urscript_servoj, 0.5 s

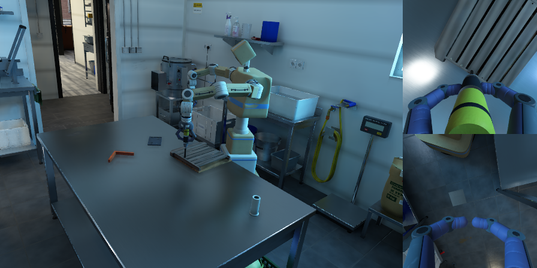R joints 91 68 -105 83 -75 2 92, 354 -520 90, 0 1 -100, 97 23 0, 6, tips 0 -12 130, 0 11 131. L joints 100 30 -131 38 -72 41 79, 489 431 153, -3 -13 -99, -93 37 -3, 23, tips 0 22 130, 0 -18 129. Torso joints 504. Base. Camera 674 2148 894, -15 -92 -37, -99 14 7
servoj([1.5828, 1.1854, -1.8302, 1.4436, -1.3060, 0.0380, 1.5991]) # right
rq_move(243) # right
set_thumb([0.000, -0.012, 0.130]) # right
set_index([0.000, 0.011, 0.131]) # right
servoj([1.7501, 0.5183, -2.2827, 0.6647, -1.2594, 0.7149, 1.3826]) # left
rq_move(208) # left
set_thumb([0.000, 0.022, 0.130]) # left
set_index([0.000, -0.018, 0.129]) # left
set_torso([0.504])
set_base([0.000, 0.000, 0.0000])

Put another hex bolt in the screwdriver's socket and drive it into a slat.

rq_move(242) # right
set_thumb([0.000, -0.011, 0.130]) # right
set_index([0.000, 0.011, 0.130]) # right
servoj([1.7419, 0.5154, -2.2850, 0.6591, -1.2527, 0.7175, 1.3827]) # left
rq_move(238) # left
set_thumb([0.000, 0.003, 0.119]) # left
set_index([0.000, 0.010, 0.109]) # left
set_base([0.000, 0.000, -0.0003])
